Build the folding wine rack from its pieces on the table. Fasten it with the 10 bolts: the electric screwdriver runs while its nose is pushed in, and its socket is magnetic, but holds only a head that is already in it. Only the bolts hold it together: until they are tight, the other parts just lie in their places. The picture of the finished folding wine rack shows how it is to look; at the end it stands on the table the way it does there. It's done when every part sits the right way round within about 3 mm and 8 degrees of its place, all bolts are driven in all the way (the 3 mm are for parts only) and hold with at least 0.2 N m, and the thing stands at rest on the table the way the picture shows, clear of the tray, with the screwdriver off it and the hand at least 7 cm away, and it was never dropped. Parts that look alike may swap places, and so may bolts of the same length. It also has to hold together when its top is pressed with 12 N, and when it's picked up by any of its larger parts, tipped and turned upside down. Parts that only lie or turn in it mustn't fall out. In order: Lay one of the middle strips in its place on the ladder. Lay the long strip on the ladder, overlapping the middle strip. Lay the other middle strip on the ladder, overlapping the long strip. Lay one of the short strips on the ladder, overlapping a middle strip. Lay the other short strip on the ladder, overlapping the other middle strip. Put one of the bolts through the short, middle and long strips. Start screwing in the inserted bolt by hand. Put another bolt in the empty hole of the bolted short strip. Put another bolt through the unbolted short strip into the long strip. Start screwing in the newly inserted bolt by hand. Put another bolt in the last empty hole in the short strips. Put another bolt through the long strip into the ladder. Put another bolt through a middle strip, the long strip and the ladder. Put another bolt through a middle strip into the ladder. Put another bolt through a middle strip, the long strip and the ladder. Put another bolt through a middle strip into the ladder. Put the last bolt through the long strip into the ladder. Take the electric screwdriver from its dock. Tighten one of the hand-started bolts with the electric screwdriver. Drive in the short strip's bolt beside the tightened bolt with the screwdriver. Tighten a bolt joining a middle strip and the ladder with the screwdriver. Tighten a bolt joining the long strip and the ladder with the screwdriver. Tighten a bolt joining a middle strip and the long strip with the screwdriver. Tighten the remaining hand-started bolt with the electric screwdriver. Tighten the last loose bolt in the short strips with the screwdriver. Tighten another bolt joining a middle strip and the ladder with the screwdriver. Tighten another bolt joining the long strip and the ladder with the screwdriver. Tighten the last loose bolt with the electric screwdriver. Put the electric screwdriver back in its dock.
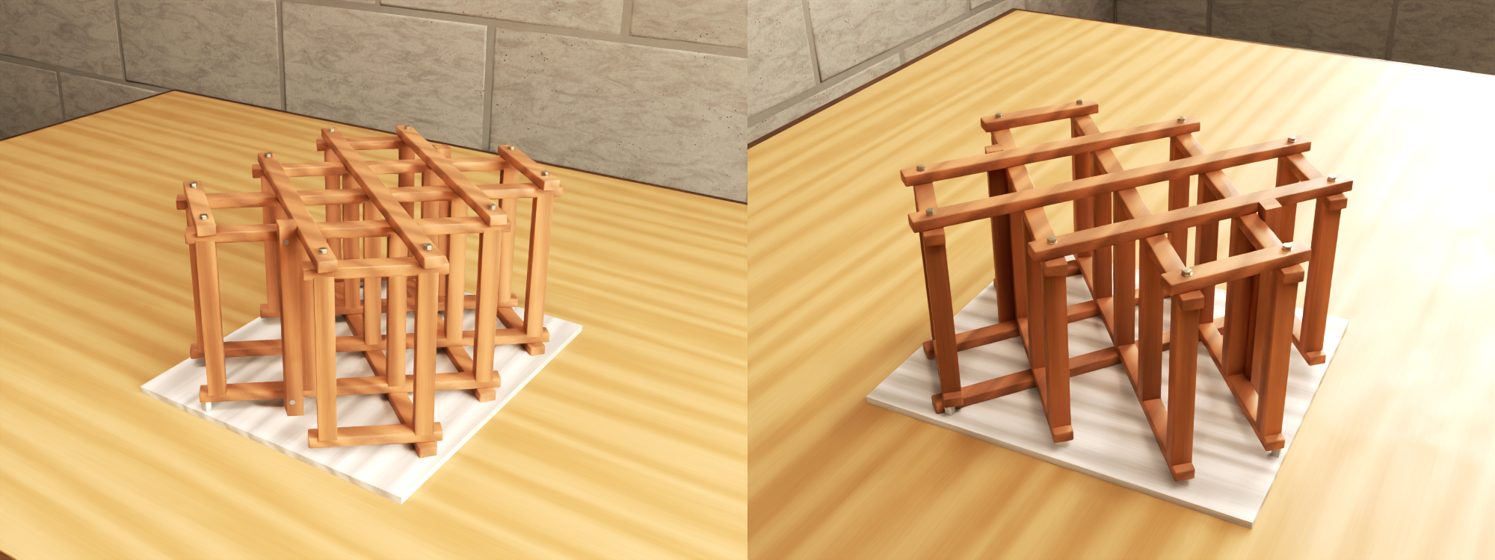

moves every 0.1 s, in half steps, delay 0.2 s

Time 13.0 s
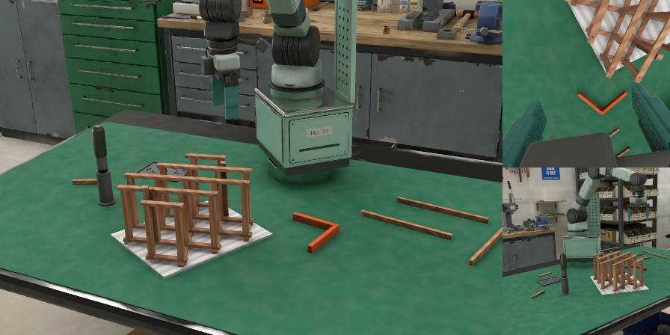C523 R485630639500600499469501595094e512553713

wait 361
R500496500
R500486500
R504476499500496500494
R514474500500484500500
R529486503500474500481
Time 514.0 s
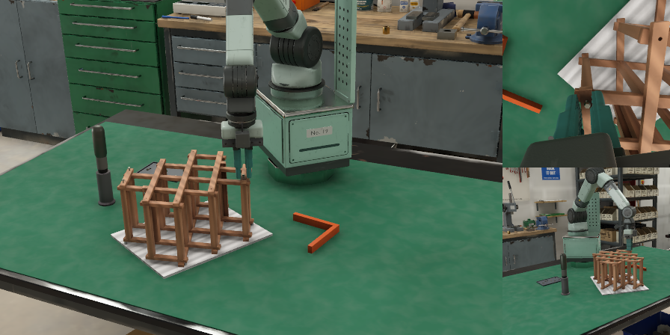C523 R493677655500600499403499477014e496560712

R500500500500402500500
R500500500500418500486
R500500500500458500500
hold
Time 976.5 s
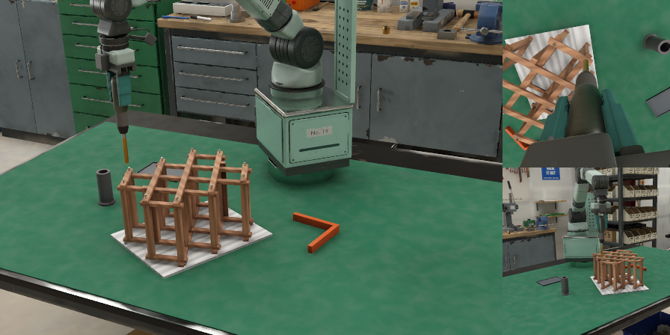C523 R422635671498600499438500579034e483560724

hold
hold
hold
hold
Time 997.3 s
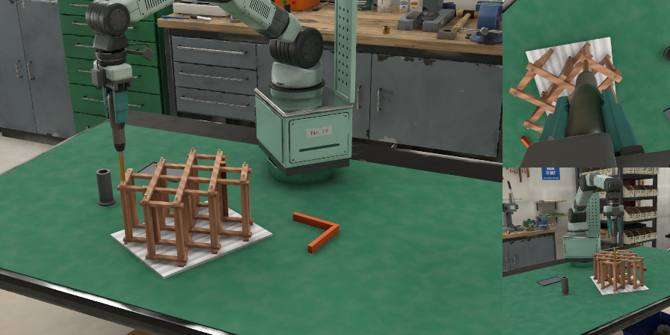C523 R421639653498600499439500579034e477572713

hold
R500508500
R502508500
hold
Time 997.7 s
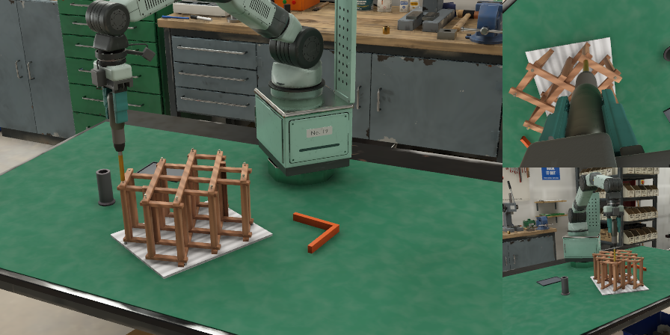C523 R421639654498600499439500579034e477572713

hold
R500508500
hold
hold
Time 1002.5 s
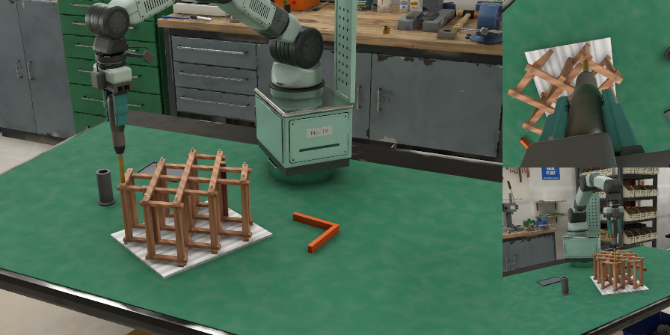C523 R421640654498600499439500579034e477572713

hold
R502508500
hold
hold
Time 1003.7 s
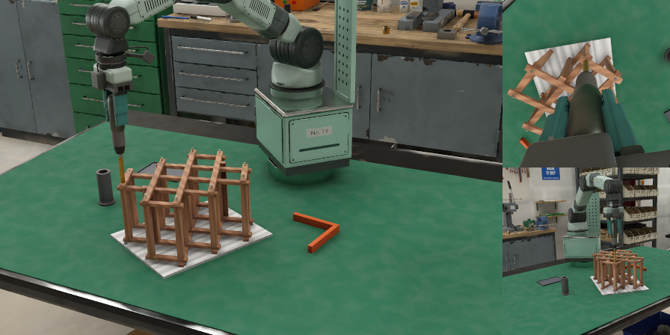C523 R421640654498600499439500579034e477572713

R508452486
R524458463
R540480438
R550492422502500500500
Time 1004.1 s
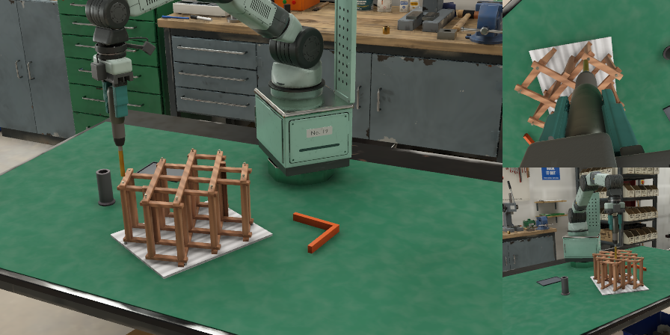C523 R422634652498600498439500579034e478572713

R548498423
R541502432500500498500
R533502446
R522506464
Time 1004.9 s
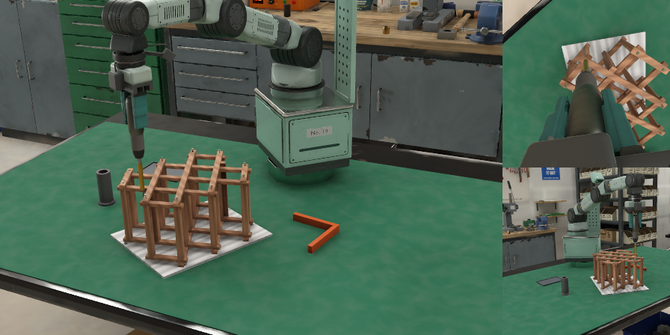C523 R436634630500600499439500579034e482590696

hold
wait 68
R502500502
R503504506
R503510508
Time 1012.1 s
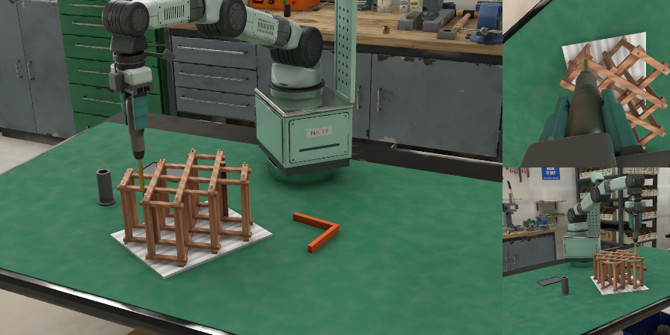C523 R436634630500600499439501579034e482590696

R503512506500500498500
R503510504
hold
hold
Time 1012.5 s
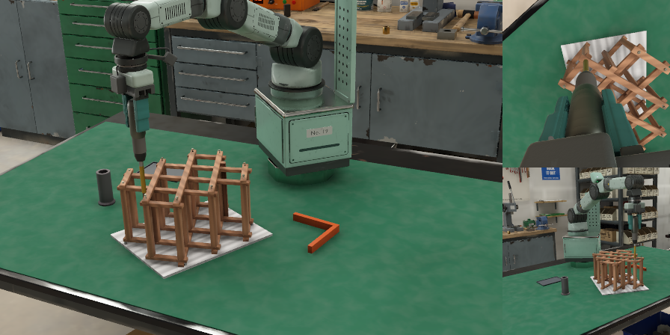C523 R437637631500600499439501579034e482585699

hold
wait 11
R500502500
R500506500
R500506502
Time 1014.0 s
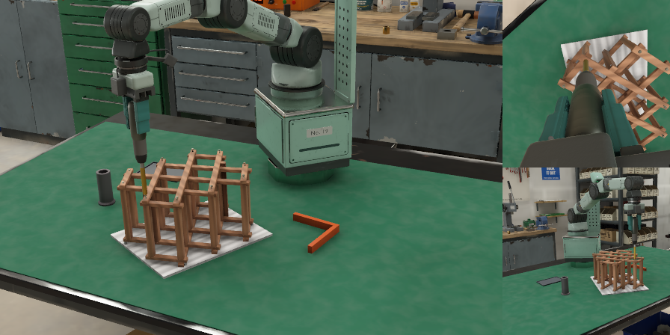C523 R437637631500600499439501579034e482585699

R500508500
R500508500
R500510500
hold
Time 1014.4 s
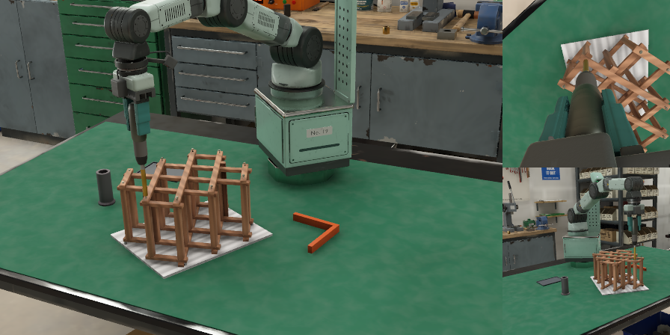C523 R437638631501600499439502579034e482585699

R500510500
hold
hold
hold
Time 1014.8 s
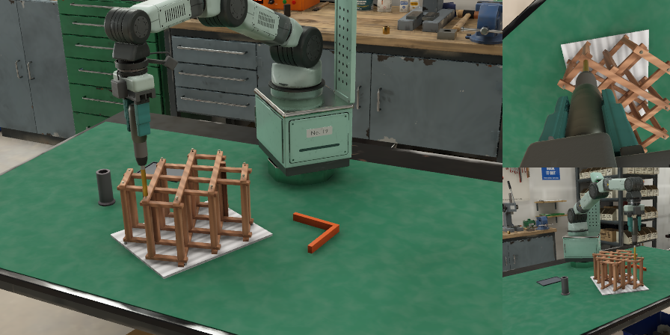C523 R437639631500600499439501579034e482584699

hold
hold
hold
hold
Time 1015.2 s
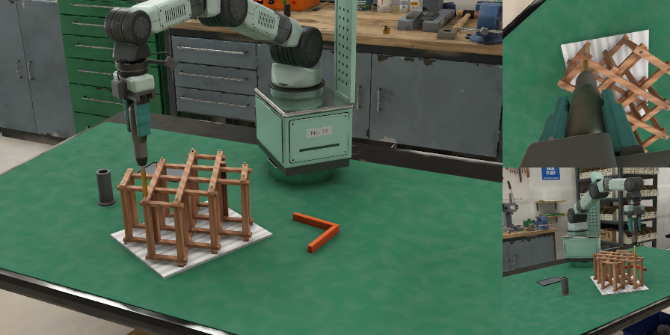C523 R437639631500600499439501579034e482584699

R500508500
hold
hold
R500508500
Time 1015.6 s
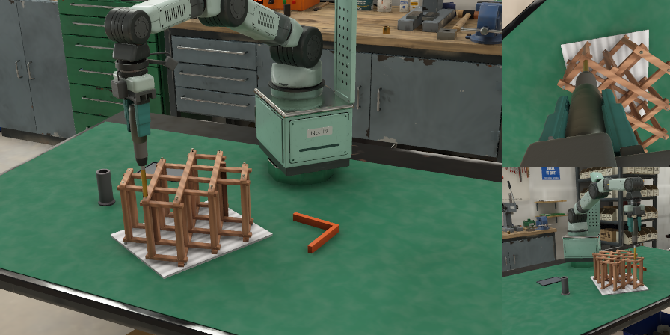C523 R437639631500600499438501579034e482584699

hold
hold
R500508500
hold
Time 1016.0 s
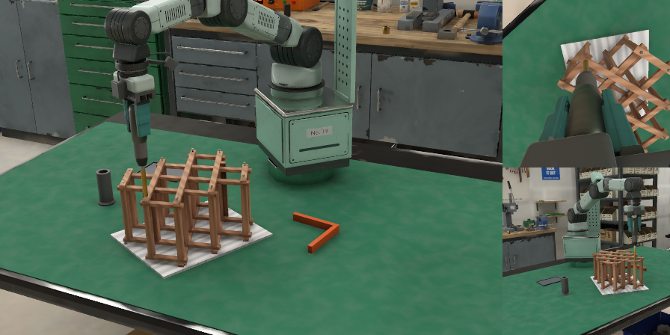C523 R437639631500600499438501579034e482584699

R500510500
hold
hold
hold
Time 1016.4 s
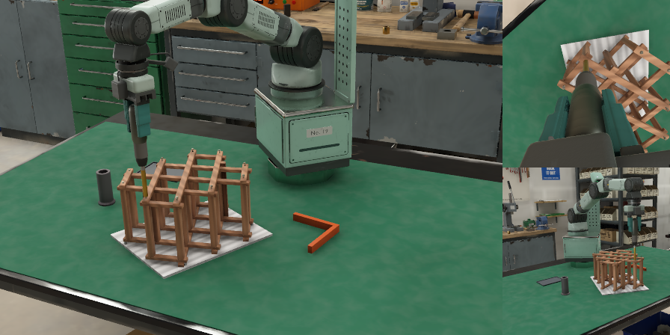C523 R437639631500600499438501579034e482584699

hold
hold
hold
hold
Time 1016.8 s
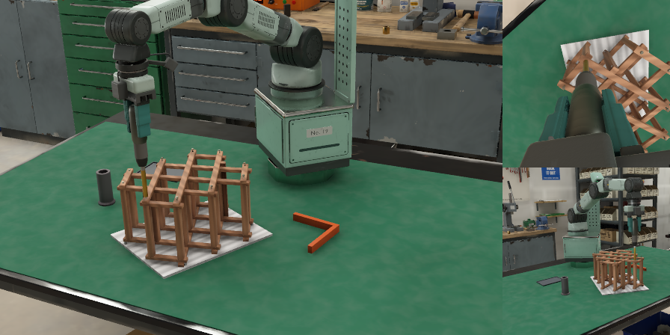C523 R437639631500600499438501579034e482584699

hold
R500510500
hold
hold
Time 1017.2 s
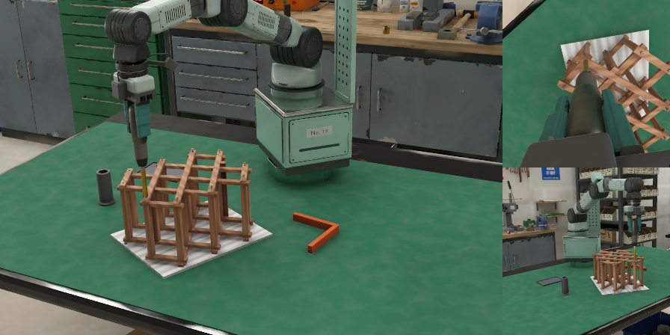C523 R437639631500600499438501579034e482584699

hold
hold
hold
hold
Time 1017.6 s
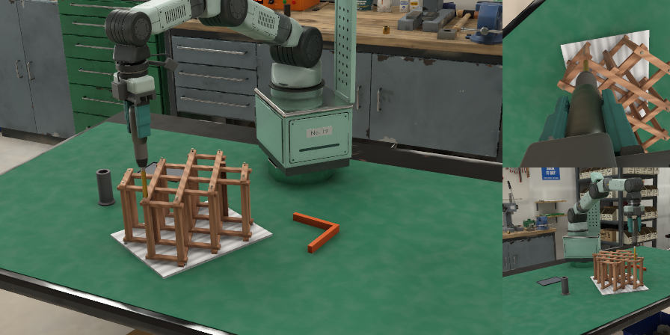C523 R437639631500600499438501579034e482584699

hold
hold
hold
R500510500
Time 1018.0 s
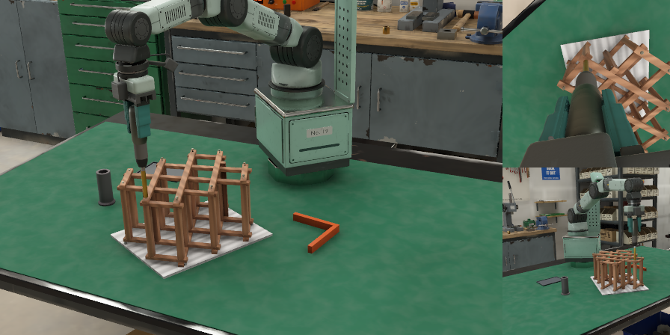C523 R437639631500600499438501579034e482584699

hold
hold
hold
hold
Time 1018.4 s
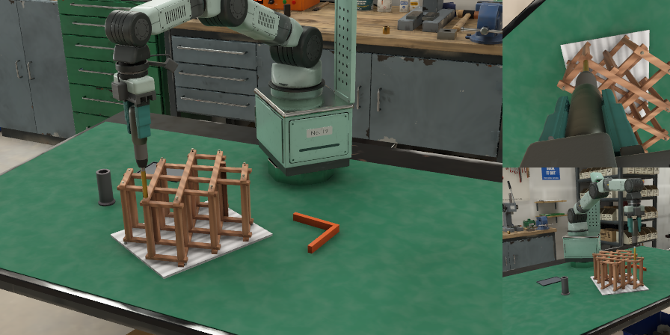C523 R437640631500600499438501579034e482584699

hold
hold
hold
hold
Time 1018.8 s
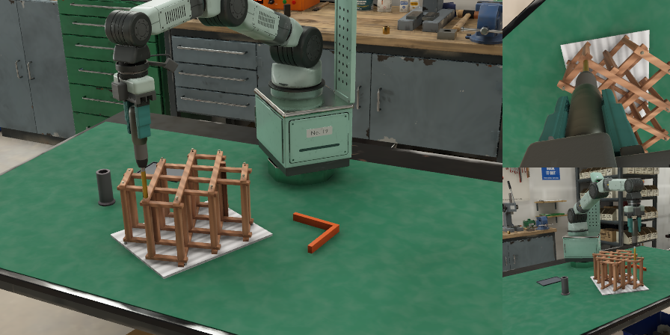C523 R437640631500600499438501579034e482584699

R500510500
hold
hold
hold
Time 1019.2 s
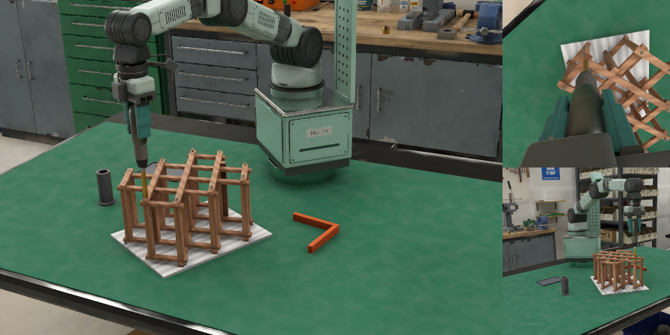C523 R437640631500600499438501579034e482584699

hold
hold
hold
R500510500
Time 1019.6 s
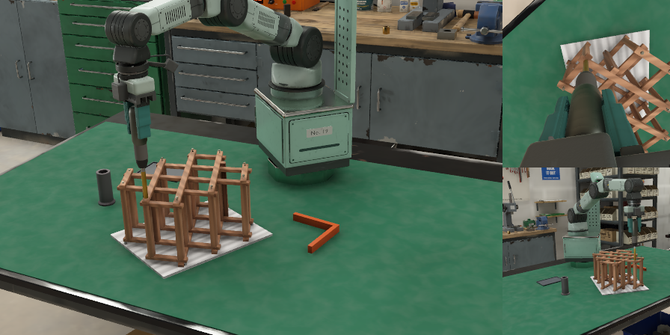C523 R437640631500600499438501579034e482584699

hold
hold
hold
hold
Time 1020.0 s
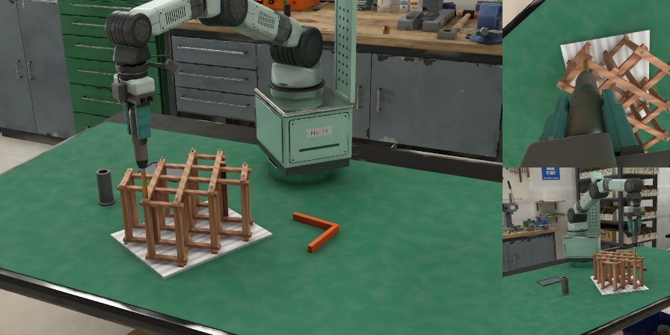C523 R437640631500600499438501579034e482584699

hold
hold
hold
hold
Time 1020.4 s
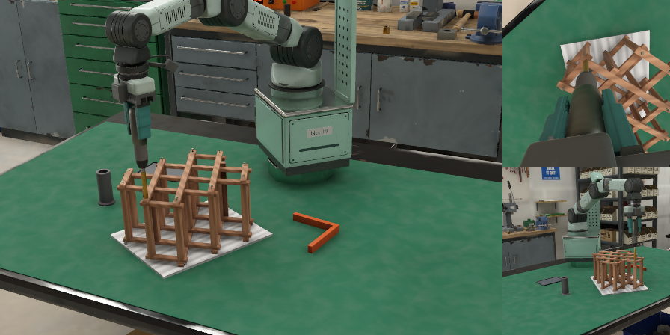C523 R437640631500600499438501579034e482584699

hold
hold
hold
hold
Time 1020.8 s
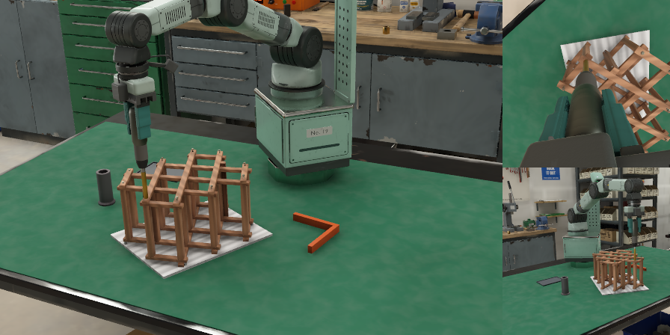C523 R437640631500600499438501579034e482584699

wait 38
R500504500
R500498500
R502482500
R506460499
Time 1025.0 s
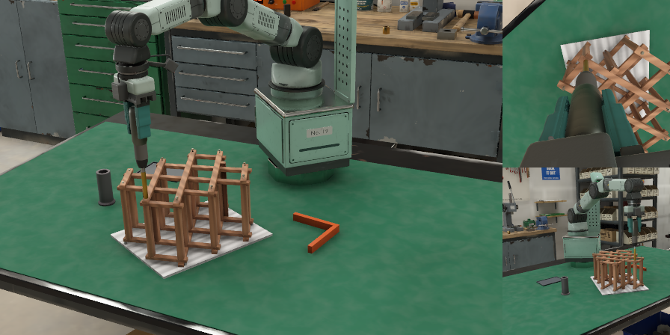C523 R437640631500600499439501579034e482584699

R523448492
R553468481
R573488473500500502500
R569496476
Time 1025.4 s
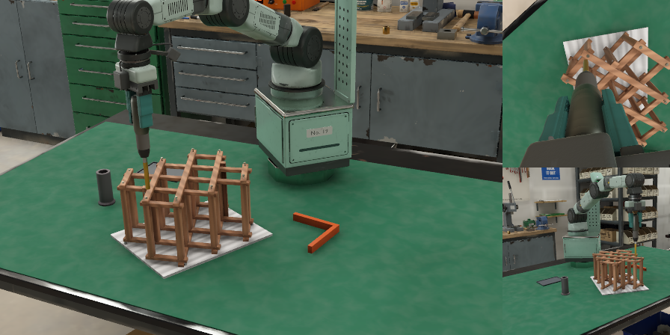C523 R442633629500600499439501579034e485582698

R550502485
R531508491
R512508498
R504504499
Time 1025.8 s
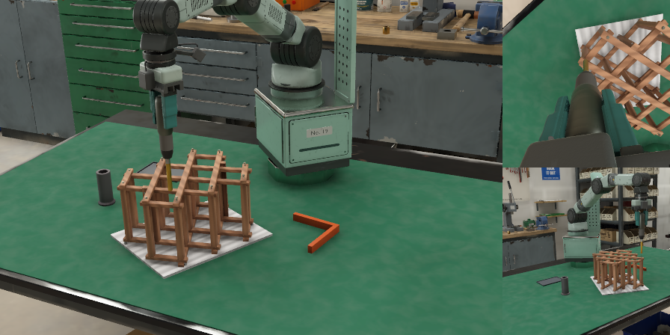C523 R453633626499600499439500579034e491577698

hold
hold
R500498500
hold
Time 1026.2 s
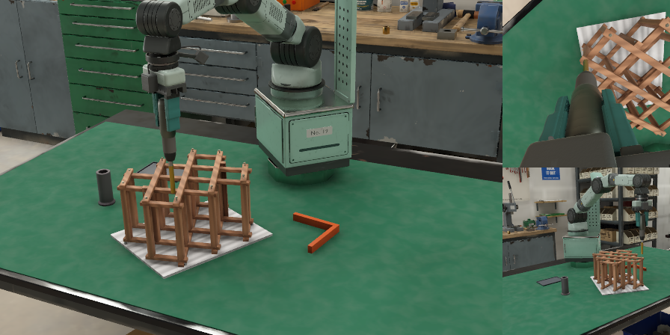C523 R454634626500600499439501579034e492577698

hold
hold
hold
hold
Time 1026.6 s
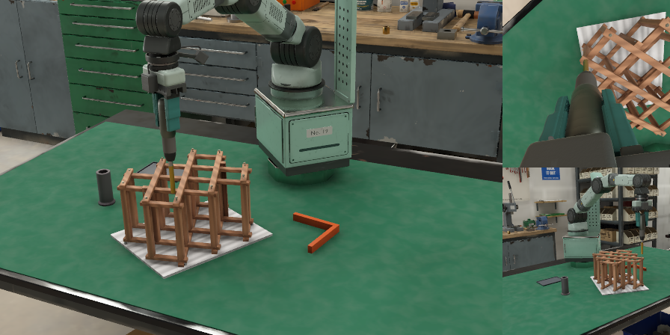C523 R454634626500600499439501579034e492577698

hold
hold
hold
hold
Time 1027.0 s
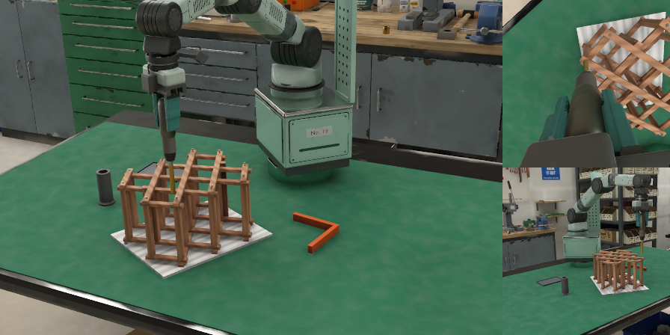C523 R454634626500600499439501579034e492577698

hold
hold
hold
hold
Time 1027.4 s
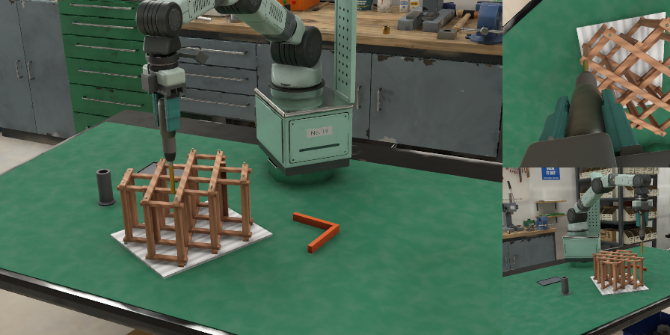C523 R454634626500600499439501579034e492577698

hold
hold
hold
hold
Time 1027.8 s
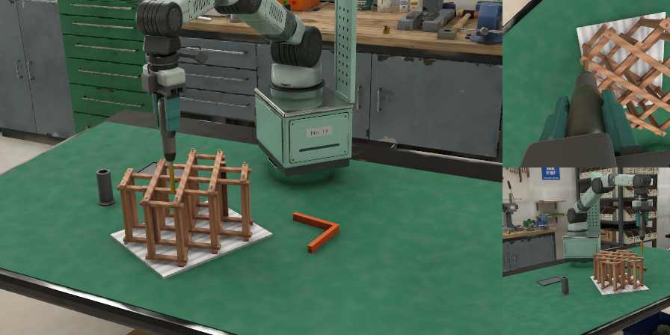C523 R454634626500600499439501579034e492577698

hold
hold
hold
hold
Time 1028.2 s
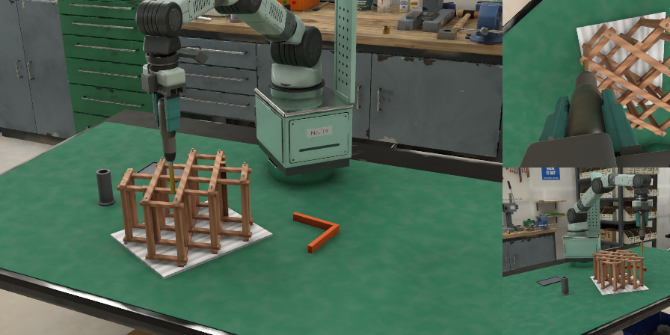C523 R454634626500600499439501579034e492577698

hold
hold
hold
hold
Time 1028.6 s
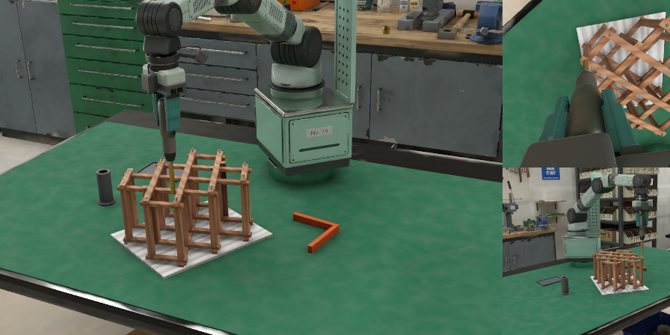C523 R454634626500600499439501579034e492577698

hold
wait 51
R505502503
R509508505500500502500
R509512507
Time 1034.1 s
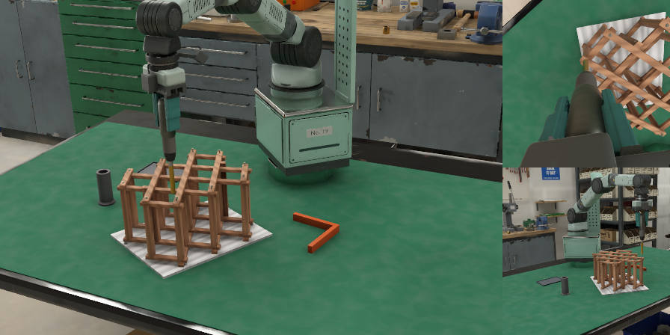C523 R454634626500600499439501579034e492577698

R507512505
R503508504
hold
hold
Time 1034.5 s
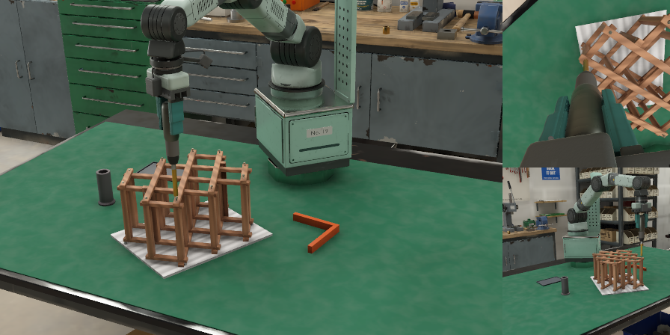C523 R456637627499600499439500579034e493574700

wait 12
R500500500
R500504500
R500506500
R500508500
R500510500
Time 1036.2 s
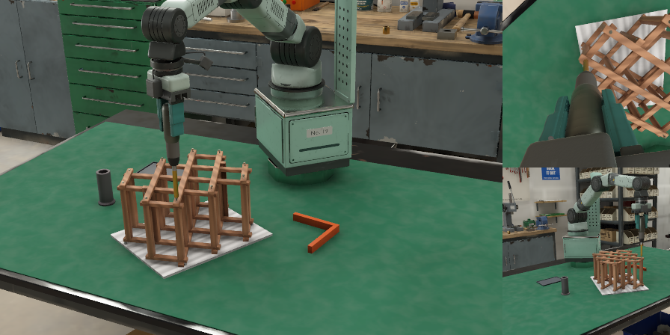C523 R456638627499600499439500579034e493574700

R500512500
hold
hold
hold
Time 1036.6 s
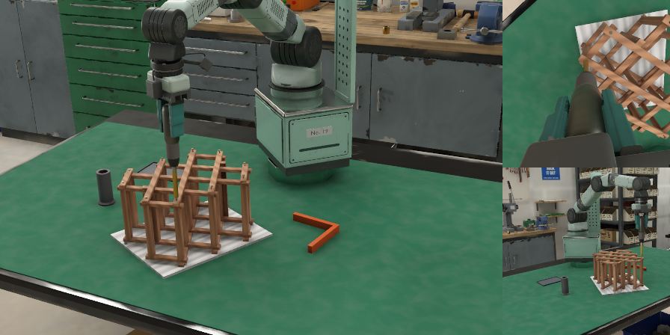C523 R456638627498600499439500579034e493574700

hold
R500508500
hold
hold
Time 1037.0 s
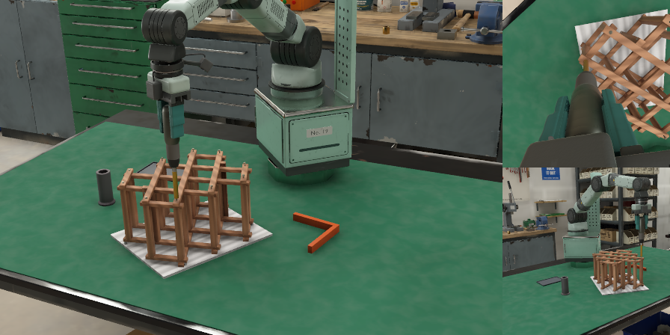C523 R456639627499600499439500579034e493574700

hold
hold
R498508500
hold
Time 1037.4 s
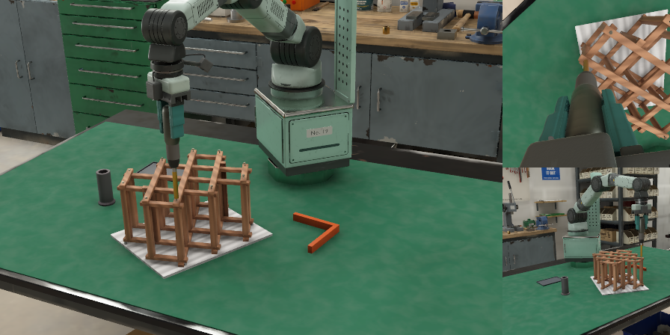C523 R456639627499600499439500579034e493574700

hold
hold
hold
R500508500
